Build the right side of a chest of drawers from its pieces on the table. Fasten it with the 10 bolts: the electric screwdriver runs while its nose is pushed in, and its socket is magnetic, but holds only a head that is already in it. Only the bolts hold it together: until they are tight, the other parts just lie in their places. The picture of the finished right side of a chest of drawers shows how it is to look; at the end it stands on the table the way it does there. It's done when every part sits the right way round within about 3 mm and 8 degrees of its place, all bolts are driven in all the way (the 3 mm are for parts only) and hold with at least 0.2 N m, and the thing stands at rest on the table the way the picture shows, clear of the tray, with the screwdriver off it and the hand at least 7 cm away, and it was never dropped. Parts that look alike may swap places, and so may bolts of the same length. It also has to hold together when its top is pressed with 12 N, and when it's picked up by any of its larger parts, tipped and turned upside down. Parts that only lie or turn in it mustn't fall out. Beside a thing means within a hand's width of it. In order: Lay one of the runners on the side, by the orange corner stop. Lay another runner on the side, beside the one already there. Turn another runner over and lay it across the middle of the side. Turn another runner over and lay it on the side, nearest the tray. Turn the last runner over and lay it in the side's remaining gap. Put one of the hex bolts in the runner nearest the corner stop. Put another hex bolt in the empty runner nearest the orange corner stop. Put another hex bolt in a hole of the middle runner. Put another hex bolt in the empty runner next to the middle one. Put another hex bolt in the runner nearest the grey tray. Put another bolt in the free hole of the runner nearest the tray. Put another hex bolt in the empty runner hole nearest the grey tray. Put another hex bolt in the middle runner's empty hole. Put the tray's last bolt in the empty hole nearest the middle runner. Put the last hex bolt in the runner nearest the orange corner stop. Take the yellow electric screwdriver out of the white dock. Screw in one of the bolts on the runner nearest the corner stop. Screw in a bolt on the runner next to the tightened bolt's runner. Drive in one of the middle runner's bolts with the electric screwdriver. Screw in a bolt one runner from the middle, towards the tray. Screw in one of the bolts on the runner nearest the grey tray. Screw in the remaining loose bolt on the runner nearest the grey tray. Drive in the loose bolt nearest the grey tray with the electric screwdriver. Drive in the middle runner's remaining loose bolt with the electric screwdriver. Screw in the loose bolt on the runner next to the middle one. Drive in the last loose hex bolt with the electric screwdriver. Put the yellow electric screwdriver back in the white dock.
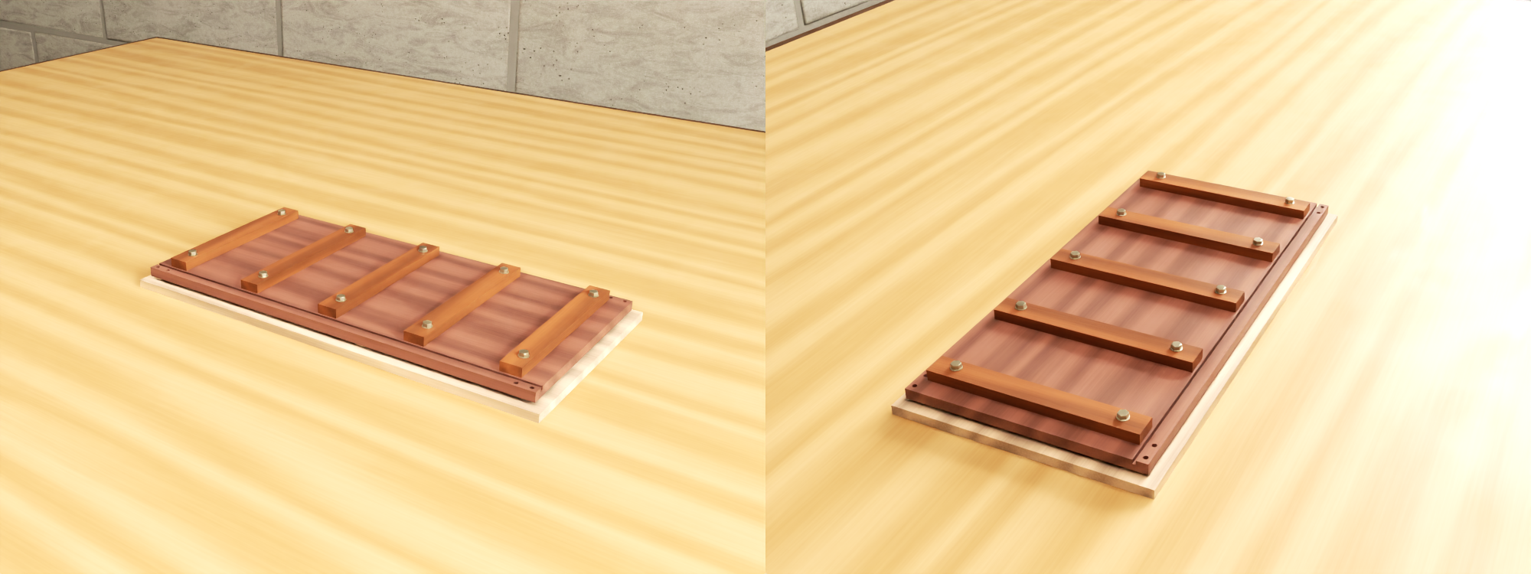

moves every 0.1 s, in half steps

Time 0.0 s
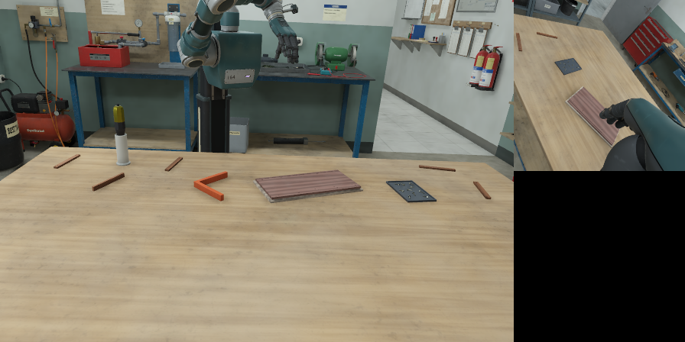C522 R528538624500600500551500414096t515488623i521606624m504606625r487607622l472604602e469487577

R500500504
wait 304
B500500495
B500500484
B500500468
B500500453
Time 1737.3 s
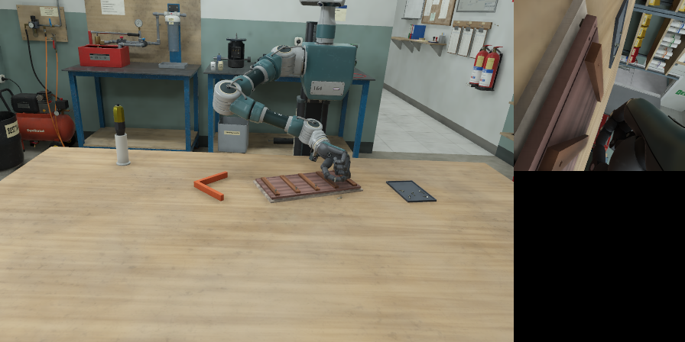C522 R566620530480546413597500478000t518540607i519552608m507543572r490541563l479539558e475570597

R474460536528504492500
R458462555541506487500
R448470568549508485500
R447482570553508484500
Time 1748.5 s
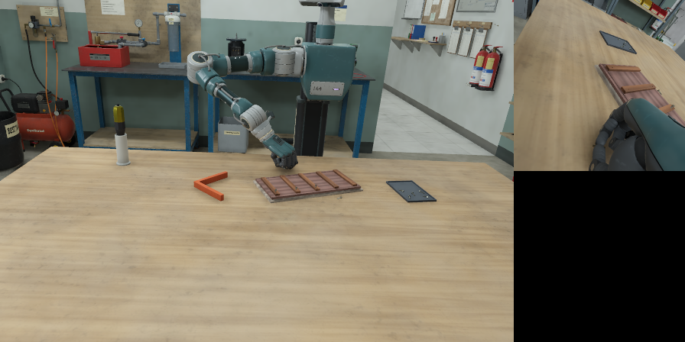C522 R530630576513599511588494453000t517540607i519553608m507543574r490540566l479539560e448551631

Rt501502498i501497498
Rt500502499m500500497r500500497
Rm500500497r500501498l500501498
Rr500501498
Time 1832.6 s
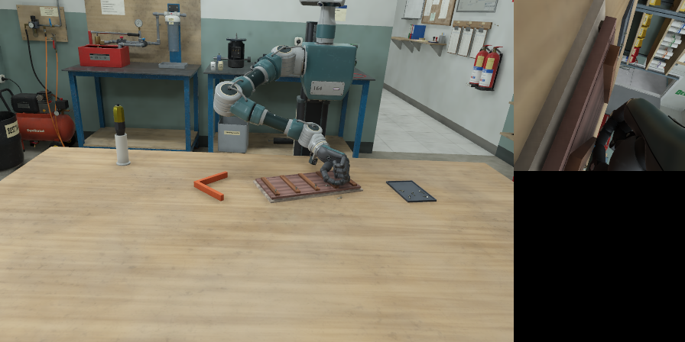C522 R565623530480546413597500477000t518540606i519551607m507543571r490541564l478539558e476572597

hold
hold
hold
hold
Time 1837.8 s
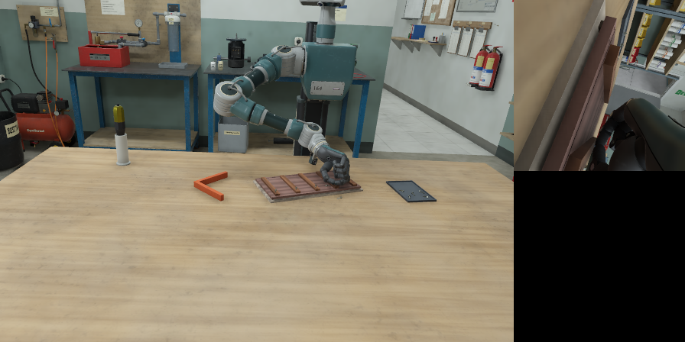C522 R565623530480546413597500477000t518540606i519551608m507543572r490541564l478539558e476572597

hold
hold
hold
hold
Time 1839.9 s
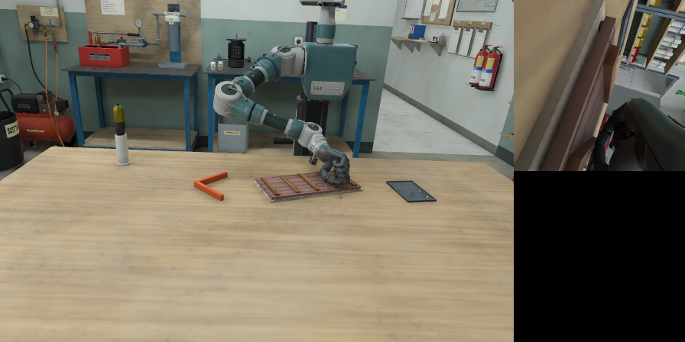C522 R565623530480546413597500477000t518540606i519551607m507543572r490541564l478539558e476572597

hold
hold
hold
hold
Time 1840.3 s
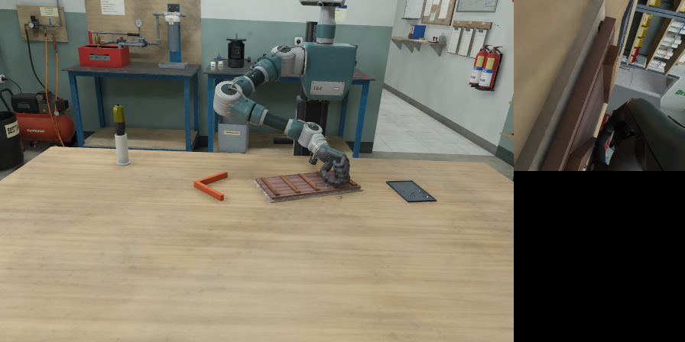C522 R565622530480546413597500477000t518540606i519551607m507543571r490541564l478539558e476572597

hold
hold
hold
hold
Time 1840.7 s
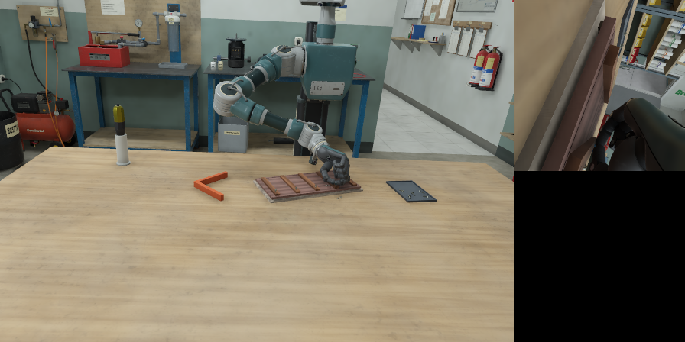C522 R565622530480546413597500477000t518540606i519551608m507543572r490541564l478539558e476572597

hold
hold
hold
hold
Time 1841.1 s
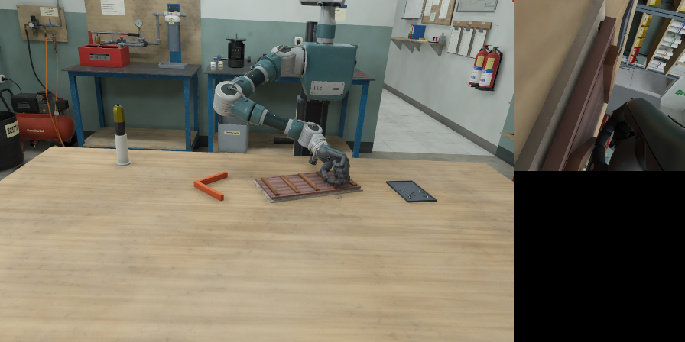C522 R565622530480546413597500477000t518540606i519551607m507543572r490541564l478539558e476572597

hold
hold
hold
hold
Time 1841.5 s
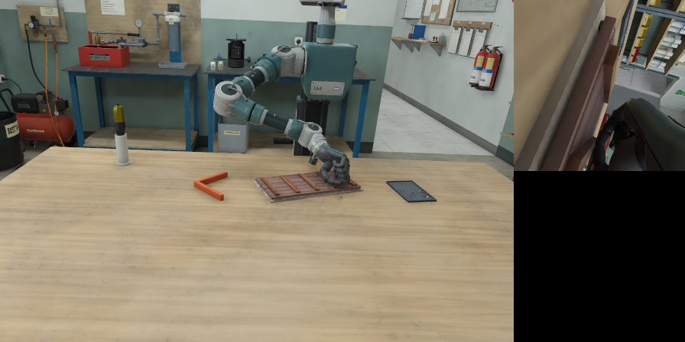C522 R565623530480546413597500477000t518540606i519551608m507543572r490541564l478539558e476572597

hold
hold
hold
hold
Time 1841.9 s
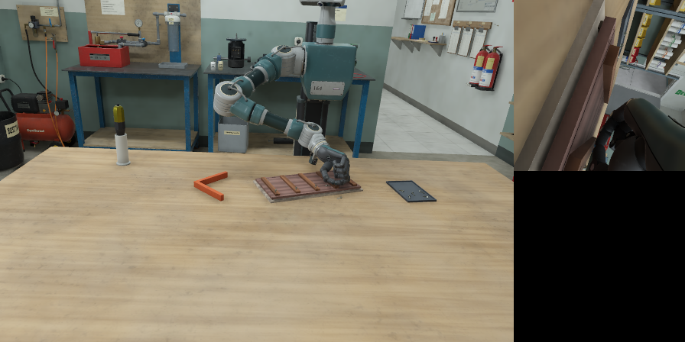C522 R565622530480546413597500477000t518540606i519551607m507543571r490541564l478539558e476572597

hold
hold
hold
hold
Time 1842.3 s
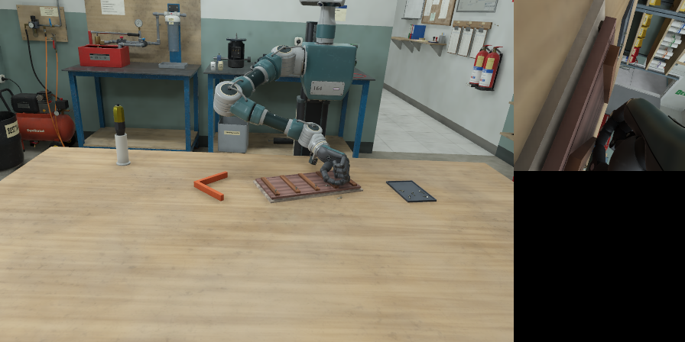C522 R565623530480546413597500477000t518540606i519551607m507543571r490541564l478539558e476572597

hold
hold
hold
hold
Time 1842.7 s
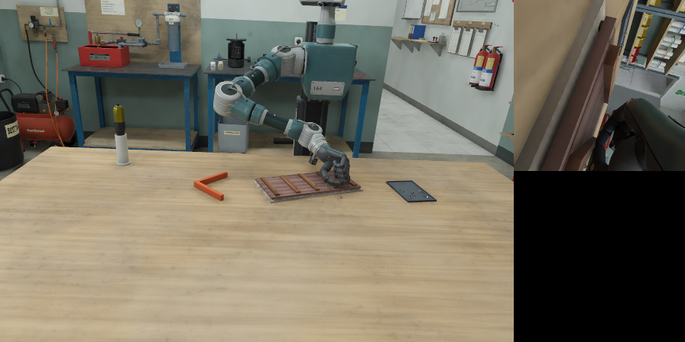C522 R565622530480546413597500477000t518539606i519551608m507544572r490541564l478539558e476572597

hold
hold
hold
hold
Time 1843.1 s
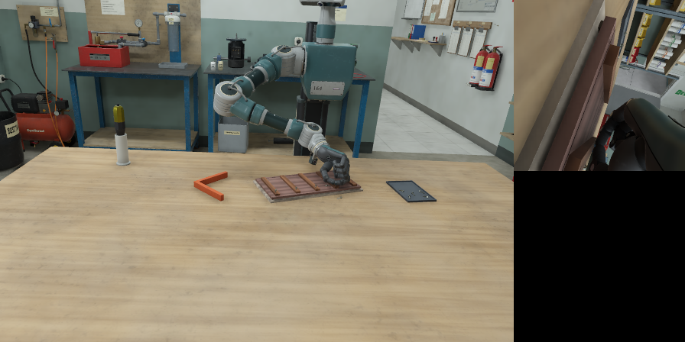C522 R565622530480546413597500477000t518540606i519551607m507543572r490541564l478539558e476572597

hold
hold
hold
hold
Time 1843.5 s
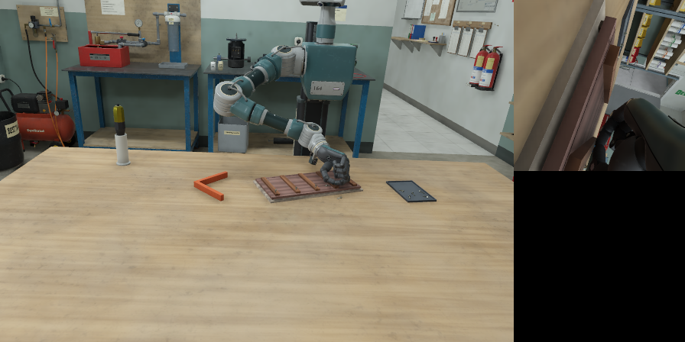C522 R565622530480546413597500477000t518540606i519551608m507543572r490541564l478539558e476572597

hold
hold
hold
hold
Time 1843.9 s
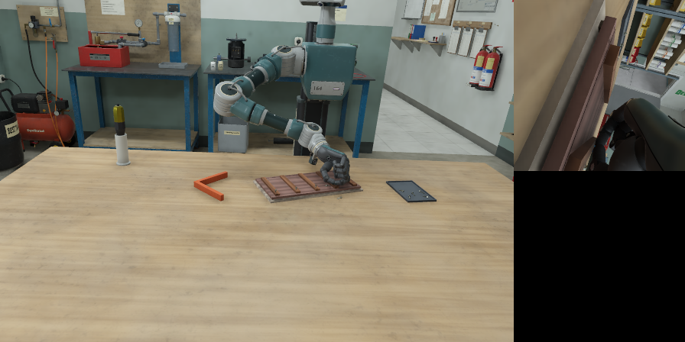C522 R565623530480546413597500477000t518540606i519551607m507543571r490541564l478539558e476572597

hold
hold
hold
hold
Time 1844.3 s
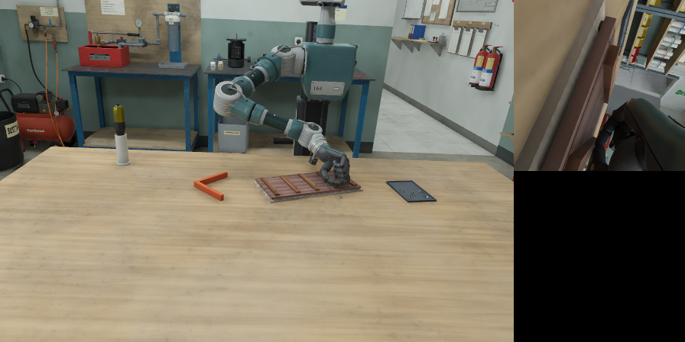C522 R565623530480546413597500477000t518540606i519551608m507543572r490541564l478539558e476572597

hold
hold
hold
hold
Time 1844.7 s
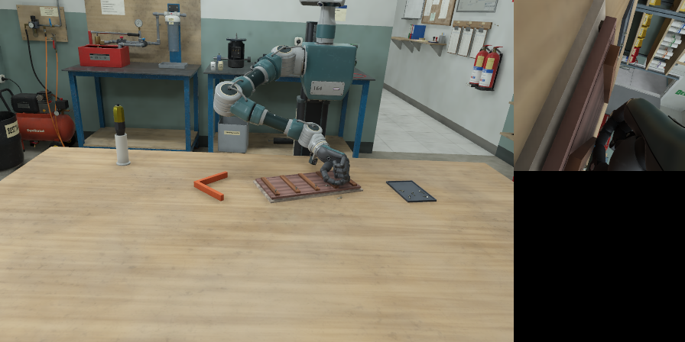C522 R565623530480546413597500477000t518540606i519551607m507543571r490541564l479539558e476572597

hold
hold
hold
hold
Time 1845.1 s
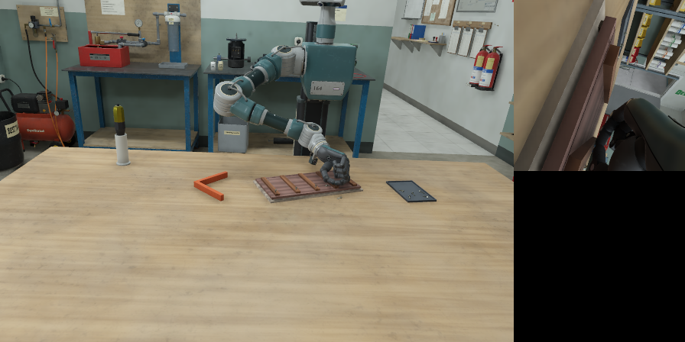C522 R565623530480546413597500477000t518539606i519551608m507543572r490541564l478539558e476572597

hold
hold
hold
hold
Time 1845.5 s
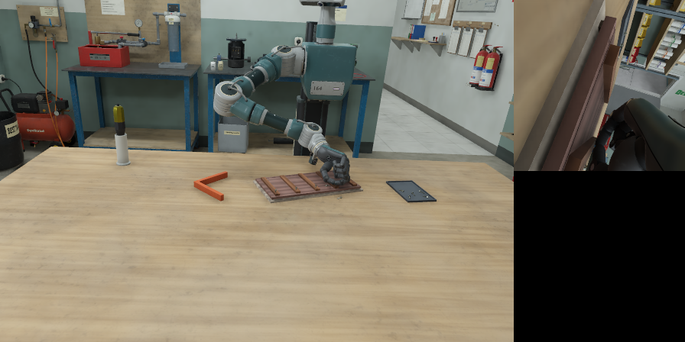C522 R565623530480546413597500477000t518540606i519551607m507543571r490541564l478539558e476572597

hold
hold
hold
hold
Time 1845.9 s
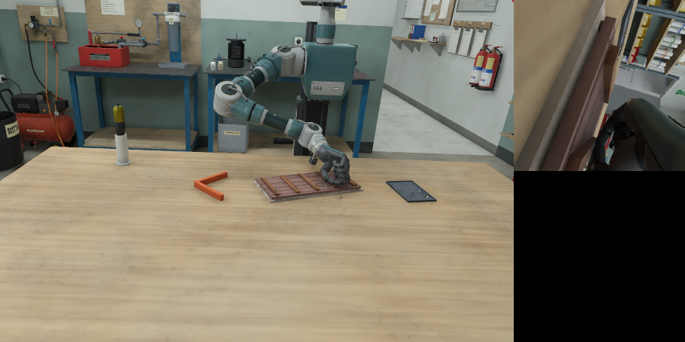C522 R565623530480546413597500477000t518540606i519551607m507543571r490541564l478539558e476572597

hold
hold
hold
hold
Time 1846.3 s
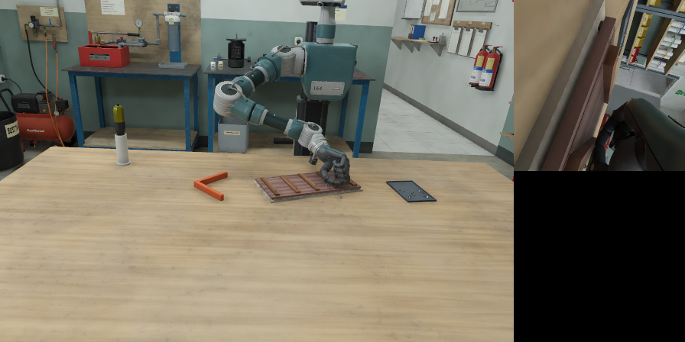C522 R565623530480546413597500477000t518540606i519551607m507543571r490541564l478539558e476572597

hold
hold
hold
hold
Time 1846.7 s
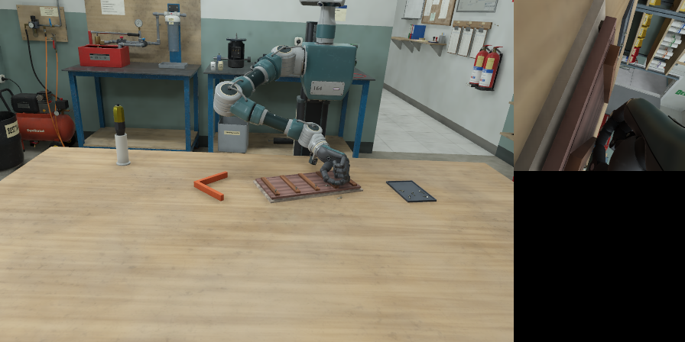C522 R565623530480546413597500477000t518540606i519551607m507543571r490541564l478539558e476572597

hold
hold
hold
hold
hold
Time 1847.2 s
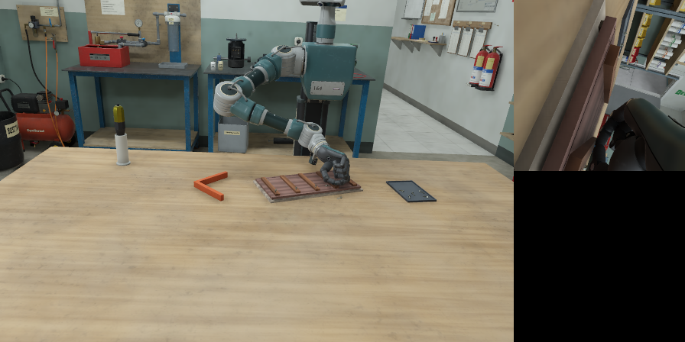C522 R565623530480546413597500477000t518540606i519551607m507543571r490541564l478539558e476572597

hold
hold
hold
hold
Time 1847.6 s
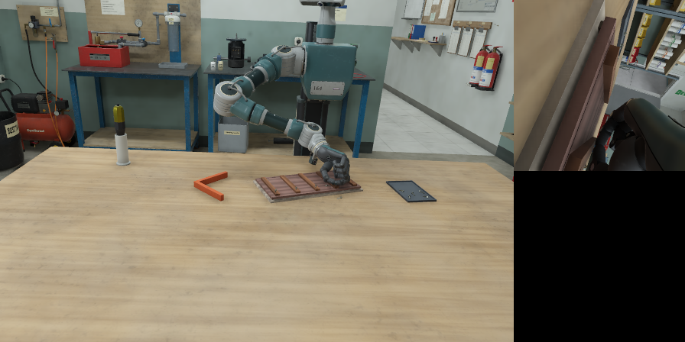C522 R565623530480546413597500477000t518540606i519551607m507543571r490541564l478539558e476572597

hold
hold
hold
hold
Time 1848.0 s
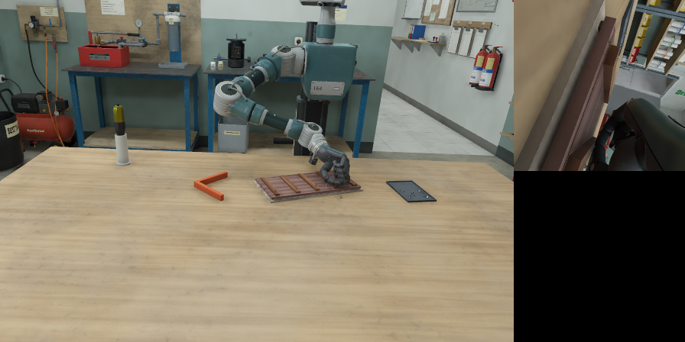C522 R565623530480546413597500477000t518540606i519551607m507543571r490541564l478539558e476572597

hold
hold
hold
hold
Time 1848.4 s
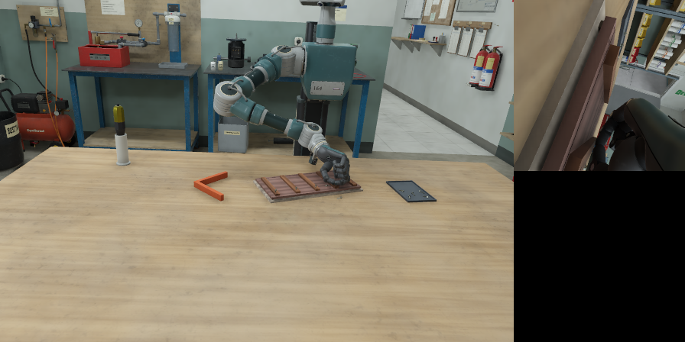C522 R565623530480546413597500477000t518540606i519551607m507543571r490541564l478539558e476572597

hold
hold
hold
hold
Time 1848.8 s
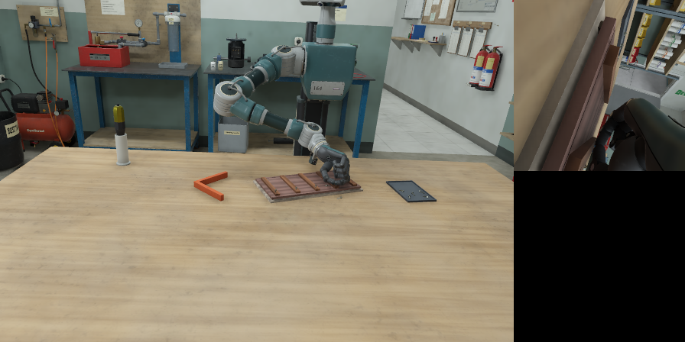C522 R565623530480546413597500477000t518540606i519551608m507543572r490541564l478539558e476572597

hold
hold
hold
hold
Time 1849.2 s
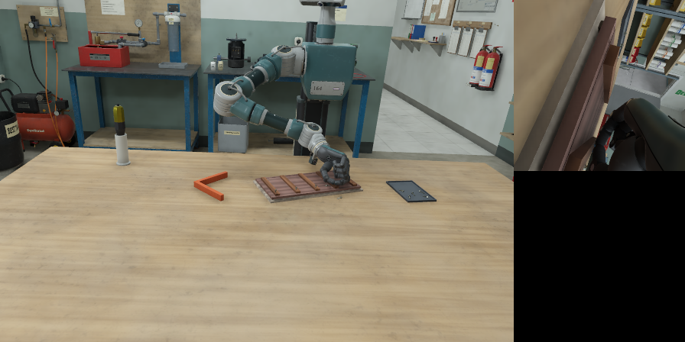C522 R565623530480546413597500477000t518540606i519551607m507543572r490541564l478539558e476572597

hold
hold
hold
hold
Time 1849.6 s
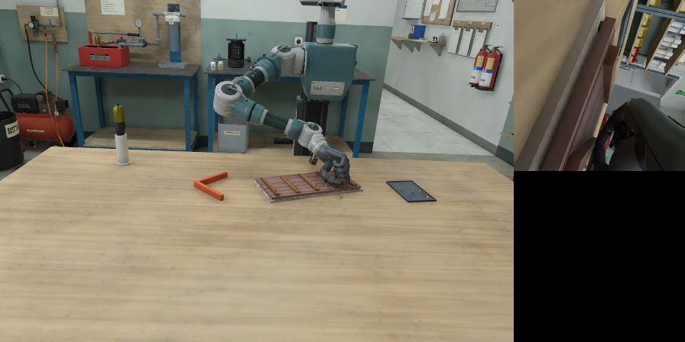C522 R565622530480546413597500477000t518539606i519551608m507544572r490541564l478539558e476572597

hold
hold
hold
hold
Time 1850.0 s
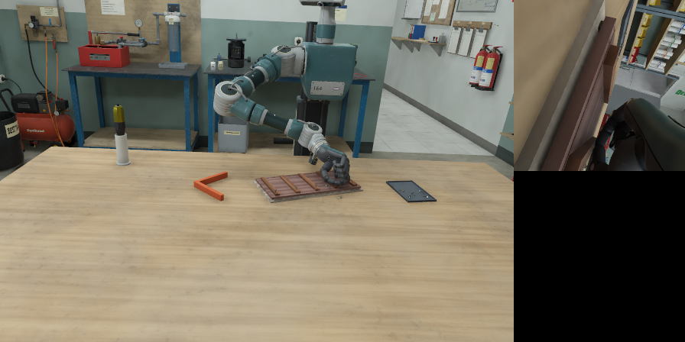C522 R565623530480546413597500477000t518540606i519551607m507543571r490541564l478539558e476572597

hold
hold
hold
hold
hold
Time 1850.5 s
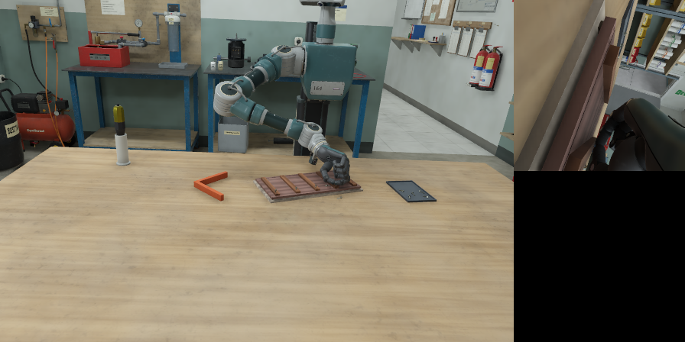C522 R565623530480546413597500477000t518539606i519551608m507543572r490541564l478539558e476572597

hold
hold
hold
hold
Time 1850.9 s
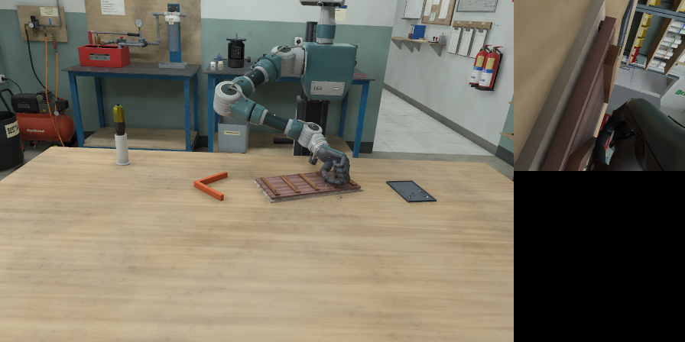C522 R565623530480546413597500477000t518540606i519551608m507543572r490541564l478539558e476572597

hold
hold
hold
hold
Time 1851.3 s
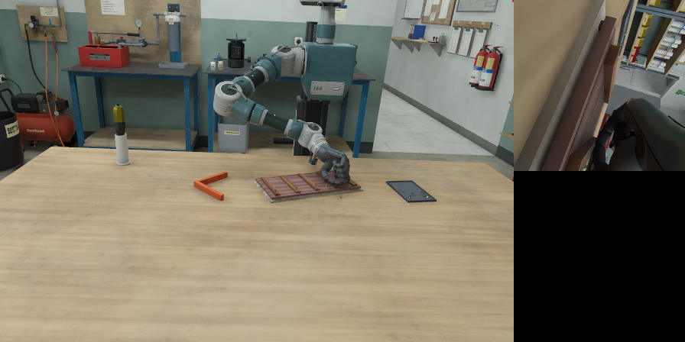C522 R565623530480546413597500477000t518540606i519551607m507543571r490541564l478539558e476572597

hold
hold
hold
hold
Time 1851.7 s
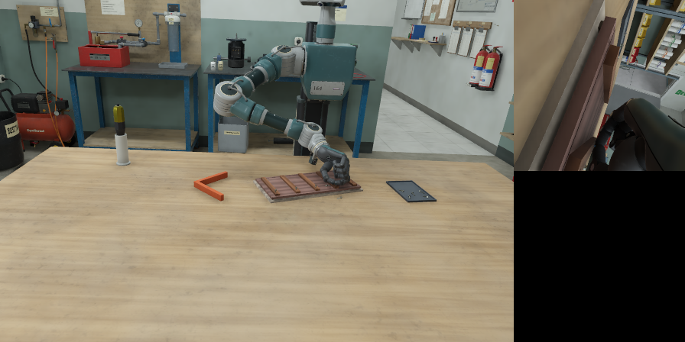C522 R565623530480546413597500477000t518540606i519551607m507543572r490541564l478539558e476572597

hold
hold
hold
hold
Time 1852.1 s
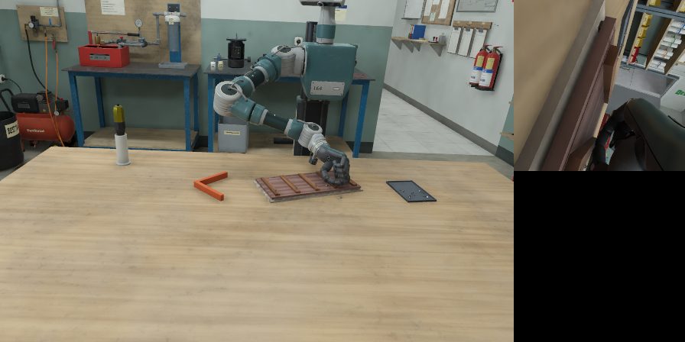C522 R565623530480546413597500477000t518540606i519551607m507543571r490541564l478539558e476572597

hold
hold
hold
hold
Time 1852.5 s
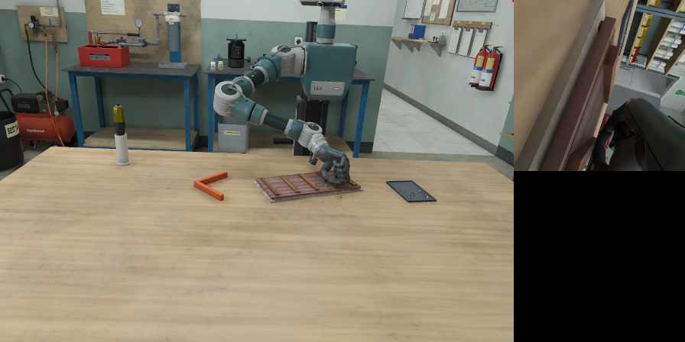C522 R565622530480546413597500477000t518540606i519551607m507543572r490541564l478539558e476572597

hold
hold
hold
hold
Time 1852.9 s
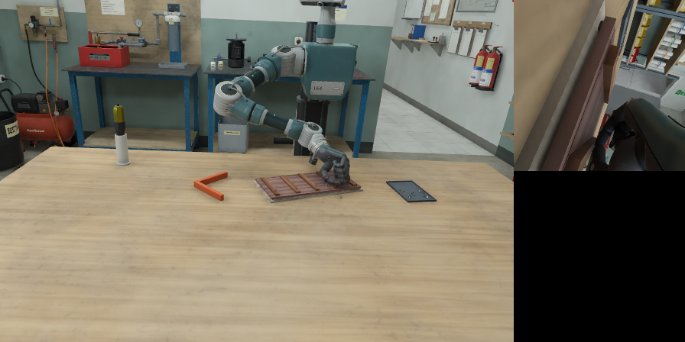C522 R565623530480546413597500477000t518540606i519551607m507543571r490541564l478539558e476572597

hold
hold
hold
hold
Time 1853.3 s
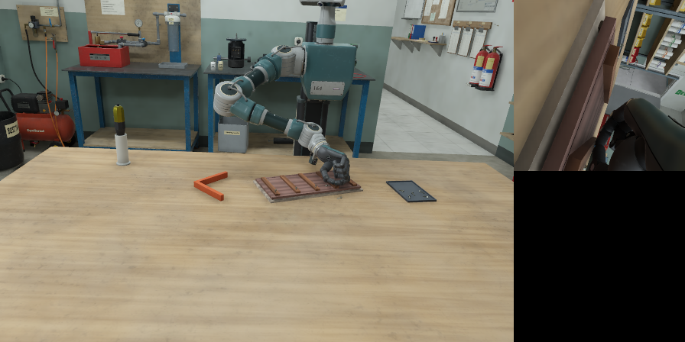C522 R565622530480546413597500477000t518540606i519551608m507543572r490541564l478539558e476572597

hold
hold
hold
hold
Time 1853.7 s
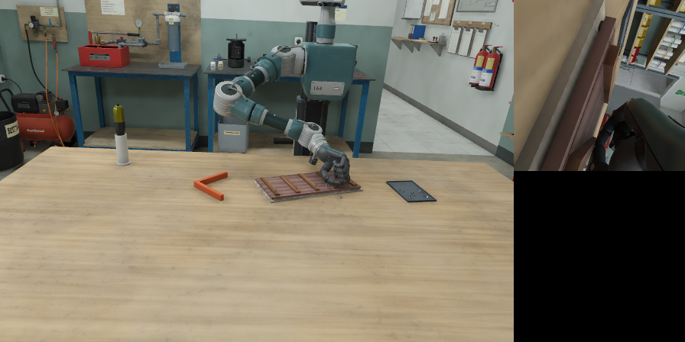C522 R565623530480546413597500477000t518540606i519551607m507543571r490541564l478539558e476572597

hold
hold
hold
hold
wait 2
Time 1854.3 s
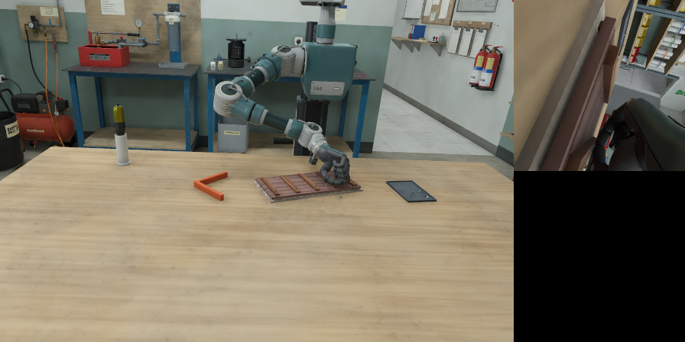C522 R565622530480546413597500477000t518539606i519551608m507543572r490541564l478539558e476572597

hold
hold
hold
hold
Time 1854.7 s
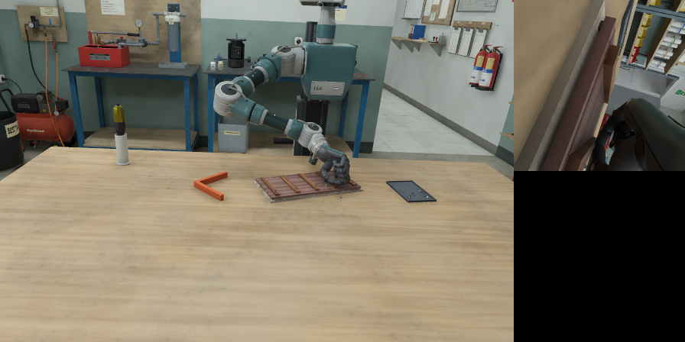C522 R565623530480546413597500477000t518540606i519551607m507543572r490541564l478539558e476572597

hold
hold
hold
hold
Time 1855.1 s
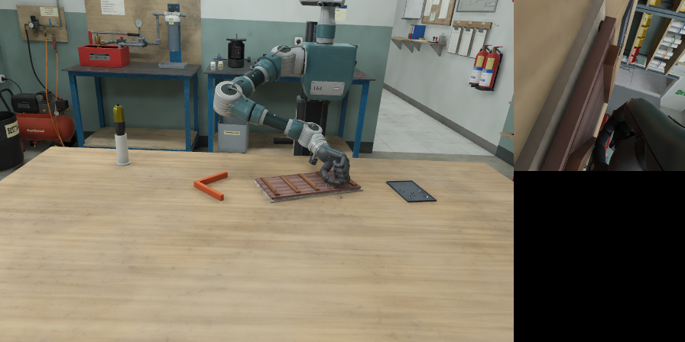C522 R565623530480546413597500477000t518540606i519551607m507543571r490541564l478539558e476572597

hold
hold
hold
hold
